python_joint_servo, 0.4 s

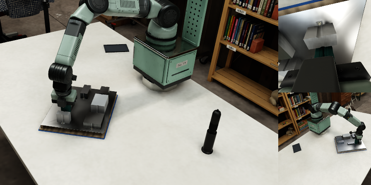R joints 13 73 35 73 -49 57 -9, 558 12 802, -11 -11 -99, 70 -71 0, 6. Camera 1040 1032 1687, -54 -62 -57, -78 62 7
arm.servo_j([0.227, 1.274, 0.618, 1.280, -0.858, 1.003, -0.153])
arm.gripper.move(0.006)

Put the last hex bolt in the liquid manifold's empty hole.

arm.servo_j([0.223, 1.279, 0.616, 1.276, -0.857, 1.005, -0.152])
arm.gripper.move(0.005)
